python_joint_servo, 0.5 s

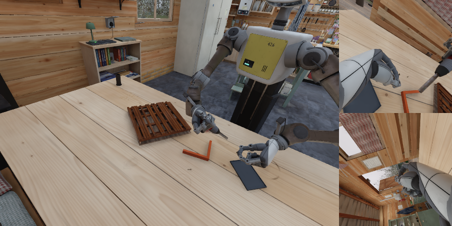R joints 48 1 -29 68 129 -20 46, 721 228 319, -4 71 70, 79 45 -41, 0, tips 25 84 119, 26 83 97, 6 36 63, -12 33 60. L joints 3 59 -32 119 5 -36 137, 595 305 129, 49 -74 -47, -74 -63 22, 0, tips 19 -45 122, 20 -56 123, 7 -48 69, -11 -46 61. Torso joints 730. Base. Camera 1104 475 605, -50 -65 -57, -83 55 9
right.servo_j([0.837, 0.022, -0.514, 1.187, 2.255, -0.341, 0.807])
right.gripper.move(0.000)
right.move_thumb(0.025, 0.084, 0.119)
right.move_index(0.026, 0.083, 0.097)
right.move_middle(0.006, 0.036, 0.063)
right.move_ring(-0.012, 0.033, 0.060)
left.servo_j([0.048, 1.036, -0.559, 2.084, 0.082, -0.624, 2.386])
left.gripper.move(0.000)
left.move_thumb(0.019, -0.045, 0.122)
left.move_index(0.020, -0.056, 0.123)
left.move_middle(0.007, -0.048, 0.069)
left.move_ring(-0.011, -0.046, 0.061)
torso.move(0.730)
base.move(0.000, 0.000, 0.000)

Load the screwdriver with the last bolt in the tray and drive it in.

right.servo_j([0.841, 0.028, -0.525, 1.193, 2.256, -0.330, 0.817])
right.move_thumb(0.028, 0.096, 0.109)
right.move_index(0.025, 0.077, 0.096)
right.move_middle(0.006, 0.039, 0.060)
right.move_ring(-0.013, 0.035, 0.057)
left.servo_j([0.052, 0.953, -0.603, 2.178, -0.010, -0.756, 2.405])
left.move_thumb(0.019, -0.048, 0.121)
left.move_index(0.021, -0.051, 0.120)
left.move_ring(-0.011, -0.045, 0.061)
torso.move(0.729)
